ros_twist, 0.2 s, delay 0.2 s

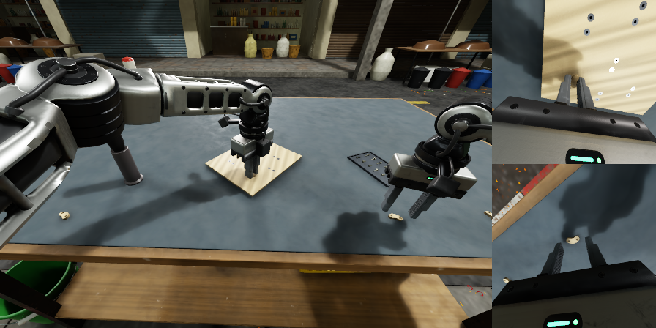R 411 -323 31, -1 0 -100, 32 95 -1, 42. L 533 7 21, 0 1 -100, 75 -66 0, 13. Base. Camera 127 4 358, 79 4 -61, 5 -100 0

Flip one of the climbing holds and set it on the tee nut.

right_twist: {linear: {x: 0.000, y: 0.000, z: 0.000}, angular: {x: 0.00, y: 0.00, z: 0.00}}
right_gripper: {position: 0.042}
left_twist: {linear: {x: -0.063, y: -0.009, z: 0.008}, angular: {x: 0.00, y: 0.00, z: 0.00}}
left_gripper: {position: 0.000}
cmd_vel: {linear: {x: 0.000, y: 0.000}, angular: {z: 0.00}}
